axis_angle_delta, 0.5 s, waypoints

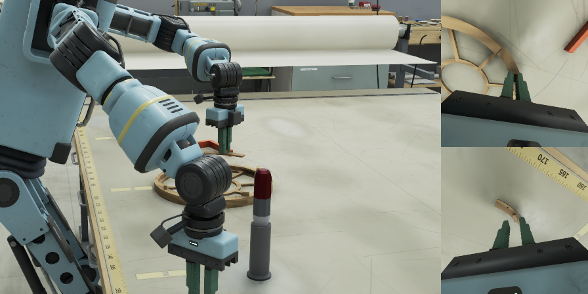R 211 -791 49, 0 0 -100, -63 78 0, 22. L 465 17 62, 1 1 -100, 83 55 1, 7. Base. Camera -41 -1829 620, 25 93 -28, 97 -25 2

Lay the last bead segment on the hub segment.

right position: 0.0 0.0 0.0
left position: -0.1 -0.4 -1.6; rotation: -0.97 -0.13 -0.23 0.1; gripper: 0.0
base: 0.0 0.0 0.0
